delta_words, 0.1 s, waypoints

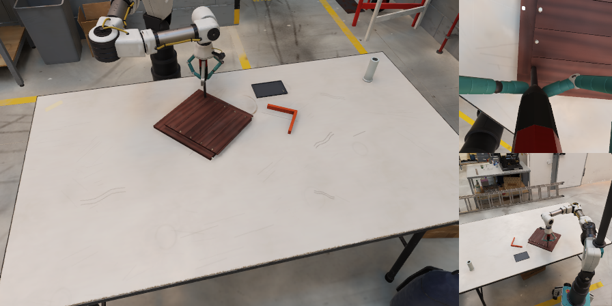R -100 930 1195, -5 100 0, -86 -4 -51, 17, tips 0 -16 166, 9 11 166, -13 7 166. Base. Camera 1783, 1 76 66, 100 -1 0

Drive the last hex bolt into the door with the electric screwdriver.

R right 4 up 4 near 2 tipaway 2 tipleft 3 close 15t500513494i493489493m513486489 B500500500
